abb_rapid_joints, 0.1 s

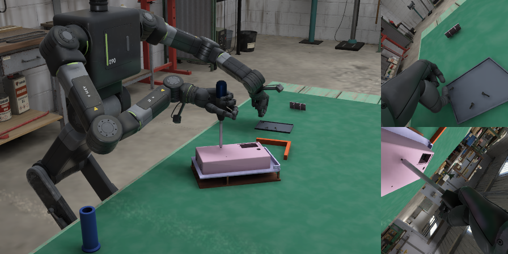R joints 44 17 -69 112 -26 -77 -23, 523 -22 220, 86 -50 -12, 48 86 -15, 0, tips 16 47 122, 23 58 124, 6 53 124, -10 37 75, -22 36 73. L joints 48 56 -64 85 33 -101 124, 440 492 36, -1 9 -100, 12 -99 -9, 2, tips 18 -35 106, 18 -60 108, 7 -43 74, -10 -40 66, -21 -39 59. Torso joints 310. Base. Camera 1086 -1271 719, -46 81 -37, 87 49 -1
T_ROB_R: MoveAbsJ [44.2,17.1,-69.5,111.6,-26.3,-76.6,-23.3], vmax, fine, tool0;
T_ROB_R: g_MoveTo 0.0;
T_ROB_R: Set_thumb [16.3,47.1,122.3];
T_ROB_R: Set_index [23.1,58.0,124.0];
T_ROB_R: Set_middle [6.5,53.0,124.5];
T_ROB_R: Set_ring [-9.9,37.3,75.4];
T_ROB_R: Set_little [-22.2,35.9,72.9];
T_ROB_L: MoveAbsJ [47.7,55.6,-63.6,85.2,32.6,-100.9,124.2], vmax, fine, tool0;
T_ROB_L: g_MoveTo 2.0;
T_ROB_L: Set_thumb [17.6,-34.6,106.3];
T_ROB_L: Set_index [18.3,-60.2,107.6];
T_ROB_L: Set_middle [6.7,-43.2,74.3];
T_ROB_L: Set_ring [-9.7,-39.9,66.0];
T_ROB_L: Set_little [-21.0,-39.4,59.4];
Set_torso [310.0];
Set_base [0.0,0.0,0.0];

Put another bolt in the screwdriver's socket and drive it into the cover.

T_ROB_R: MoveAbsJ [44.4,16.1,-69.4,110.5,-25.9,-76.6,-23.4], vmax, fine, tool0;
T_ROB_R: g_MoveTo 0.4;
T_ROB_R: Set_thumb [16.2,53.4,119.8];
T_ROB_R: Set_index [22.8,56.3,123.4];
T_ROB_R: Set_middle [6.1,49.7,123.1];
T_ROB_R: Set_ring [-10.1,41.2,65.7];
T_ROB_R: Set_little [-21.4,39.4,59.7];
T_ROB_L: MoveAbsJ [47.6,55.6,-63.6,85.2,32.6,-100.9,124.1], vmax, fine, tool0;
T_ROB_L: g_MoveTo 2.1;
T_ROB_L: Set_thumb [17.5,-34.2,106.5];
T_ROB_L: Set_index [18.3,-59.9,107.5];
T_ROB_L: Set_middle [6.6,-43.3,73.8];
T_ROB_L: Set_little [-20.8,-39.5,59.4];
